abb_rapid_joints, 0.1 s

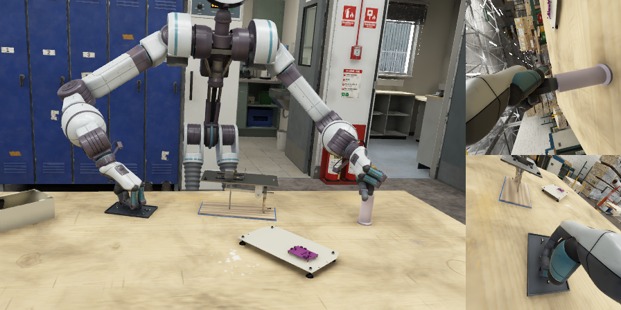R joints 38 57 -36 91 86 -51 -36, 628 -363 1, -9 8 -99, 68 73 0, 0, tips 25 49 133, 28 65 135, 9 54 83. L joints 33 42 -23 98 -15 -40 -7, 804 462 140, 57 71 -40, -80 59 -10, 0, tips 84 -118 98, 31 -42 85, 8 -44 74. Torso joints 517. Base. Camera 1966 -312 532, -95 20 -24, 19 98 6
T_ROB_R: MoveAbsJ [38.0,56.7,-36.3,90.8,85.6,-51.4,-36.2], vmax, fine, tool0;
T_ROB_R: g_MoveTo 0.0;
T_ROB_R: Set_thumb [24.5,48.8,133.0];
T_ROB_R: Set_index [27.8,64.6,135.2];
T_ROB_R: Set_middle [8.9,54.5,83.1];
T_ROB_L: MoveAbsJ [32.6,42.5,-22.9,98.0,-15.1,-40.2,-7.3], vmax, fine, tool0;
T_ROB_L: g_MoveTo 0.0;
T_ROB_L: Set_thumb [84.0,-117.8,98.0];
T_ROB_L: Set_index [31.1,-41.6,84.9];
T_ROB_L: Set_middle [7.7,-44.0,74.1];
Set_torso [517.1];
Set_base [0.0,0.0,0.0];

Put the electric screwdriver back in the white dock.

T_ROB_R: Set_thumb [24.6,51.6,131.8];
T_ROB_R: Set_index [28.7,61.8,133.4];
T_ROB_R: Set_middle [8.9,53.7,83.3];
T_ROB_L: MoveAbsJ [32.6,42.6,-22.9,97.9,-15.2,-40.1,-7.4], vmax, fine, tool0;
T_ROB_L: Set_thumb [83.0,-117.9,98.6];
T_ROB_L: Set_index [31.2,-43.6,84.4];
T_ROB_L: Set_middle [7.7,-48.5,73.7];
Set_base [0.1,0.0,0.0];
